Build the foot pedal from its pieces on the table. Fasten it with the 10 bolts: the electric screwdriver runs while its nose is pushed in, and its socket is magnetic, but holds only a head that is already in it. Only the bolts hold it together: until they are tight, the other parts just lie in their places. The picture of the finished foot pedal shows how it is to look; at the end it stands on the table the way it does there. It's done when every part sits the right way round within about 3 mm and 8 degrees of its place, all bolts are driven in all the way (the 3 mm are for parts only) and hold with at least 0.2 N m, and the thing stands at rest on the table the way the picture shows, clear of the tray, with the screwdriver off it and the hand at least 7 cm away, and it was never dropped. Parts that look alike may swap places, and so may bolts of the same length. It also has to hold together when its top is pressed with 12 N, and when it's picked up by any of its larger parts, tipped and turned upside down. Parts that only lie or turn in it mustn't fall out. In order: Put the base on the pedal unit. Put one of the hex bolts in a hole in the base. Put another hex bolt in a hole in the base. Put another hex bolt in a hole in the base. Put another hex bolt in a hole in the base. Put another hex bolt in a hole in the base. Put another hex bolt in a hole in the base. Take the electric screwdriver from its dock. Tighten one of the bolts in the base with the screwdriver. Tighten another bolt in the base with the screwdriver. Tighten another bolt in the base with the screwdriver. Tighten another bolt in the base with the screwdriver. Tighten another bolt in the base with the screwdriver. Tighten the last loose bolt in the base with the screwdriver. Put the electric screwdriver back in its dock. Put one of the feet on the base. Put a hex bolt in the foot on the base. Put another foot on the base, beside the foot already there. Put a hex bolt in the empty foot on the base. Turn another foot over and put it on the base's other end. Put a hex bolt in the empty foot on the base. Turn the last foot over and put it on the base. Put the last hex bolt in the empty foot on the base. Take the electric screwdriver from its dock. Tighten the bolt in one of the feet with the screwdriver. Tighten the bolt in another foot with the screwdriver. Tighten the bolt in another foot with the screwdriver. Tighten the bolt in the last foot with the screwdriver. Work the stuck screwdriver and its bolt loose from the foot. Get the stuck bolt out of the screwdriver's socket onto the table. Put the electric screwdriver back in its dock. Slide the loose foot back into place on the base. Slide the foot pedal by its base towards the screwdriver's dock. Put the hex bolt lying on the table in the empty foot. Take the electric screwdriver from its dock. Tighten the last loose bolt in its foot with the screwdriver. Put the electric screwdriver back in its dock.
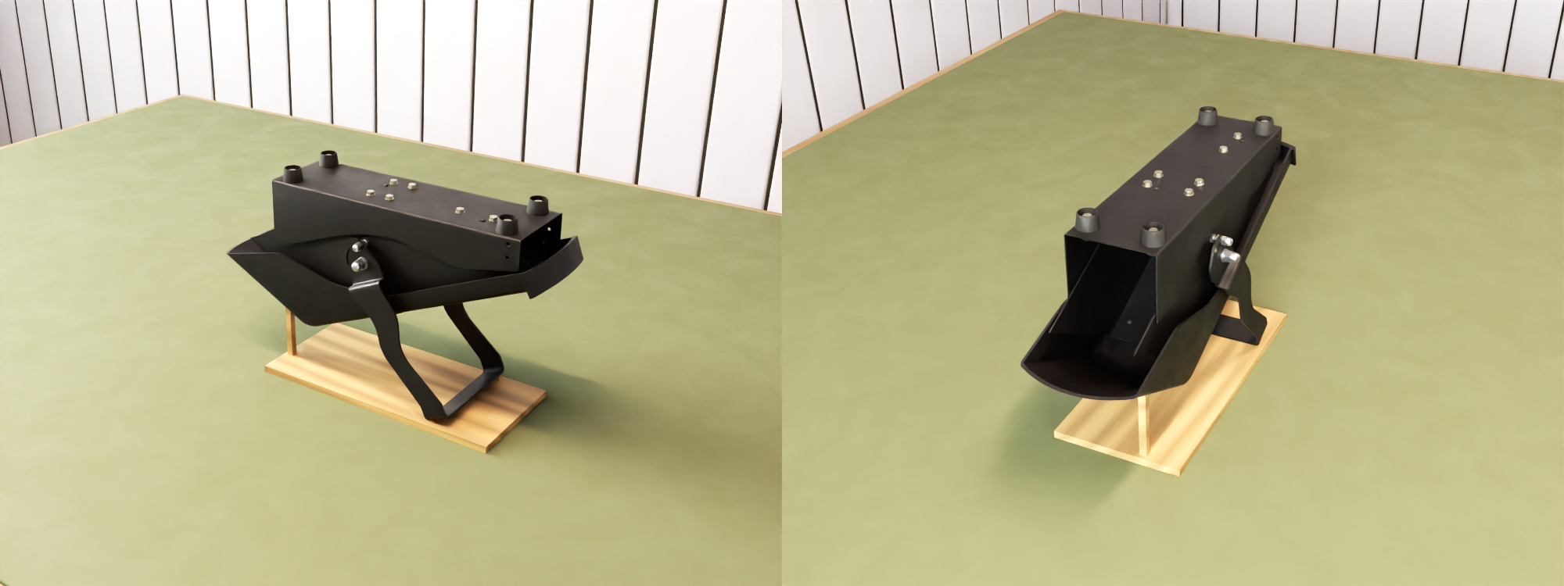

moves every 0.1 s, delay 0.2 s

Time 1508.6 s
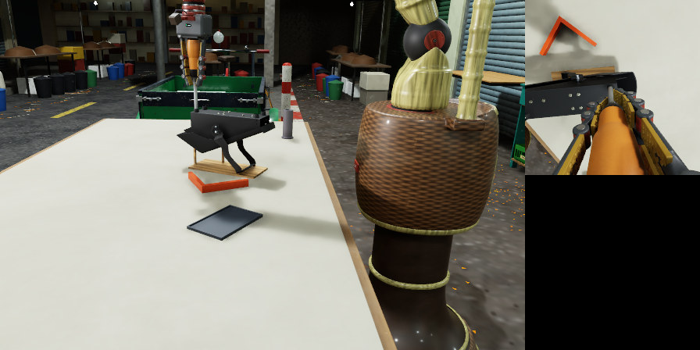C518 R452533570498600504411496546025e548418569

hold
hold
R502500501
R502499501
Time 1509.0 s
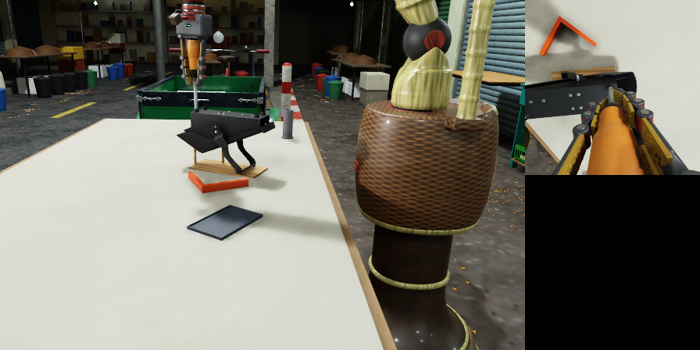C518 R452533570498600504411496546025e548418569

hold
R502498501
hold
hold
